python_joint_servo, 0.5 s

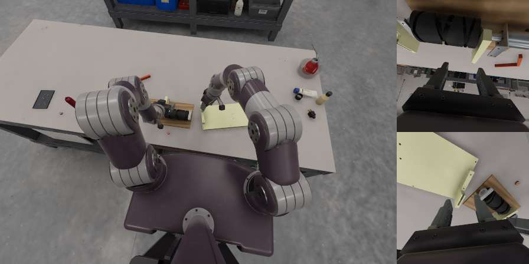R joints -23 56 34 55 20 29 -44, 513 45 139, 5 21 -98, -77 63 9, 52. L joints 20 28 87 57 -27 -42 3, 489 271 135, 75 -5 -66, 8 100 2, 66. Torso joints 844. Base. Camera 2 11 936, 39 6 -92, 16 -99 0
right.servo_j([-0.401, 0.984, 0.592, 0.951, 0.354, 0.498, -0.776])
right.gripper.move(0.052)
left.servo_j([0.344, 0.496, 1.520, 0.991, -0.464, -0.735, 0.048])
left.gripper.move(0.066)
torso.move(0.844)
base.move(0.000, 0.000, 0.000)

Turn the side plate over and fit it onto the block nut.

right.servo_j([-0.533, 0.974, 0.636, 0.958, -0.282, 0.253, 0.494])
right.gripper.move(0.040)
left.servo_j([0.333, 0.768, 1.493, 1.017, -0.727, -1.447, 0.137])
left.gripper.move(0.053)
torso.move(0.836)
